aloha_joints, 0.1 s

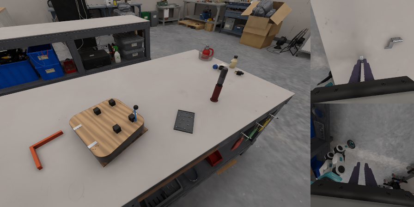R joints 39 111 -61 68 114 -108 1, 111 -660 213, -36 34 -87, -68 -73 0, 18. L joints 98 128 -111 81 98 -76 82, 99 682 42, 11 -13 -98, 78 63 0, 11. Torso joints 343. Base. Camera 154 3 560, 76 2 -66, 3 -100 0
[1.707, 2.226, -1.934, 1.422, 1.706, -1.323, 1.423, 0.08, 0.688, 1.946, -1.073, 1.179, 1.987, -1.894, 0.025, 0.14, 0.343, 0.000, 0.000, 0.000]

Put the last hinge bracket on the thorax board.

[1.654, 2.241, -1.811, 1.455, 1.719, -1.408, 1.443, 0.00, 0.688, 1.944, -1.075, 1.178, 1.988, -1.892, 0.025, 0.14, 0.344, 0.000, 0.000, 0.000]
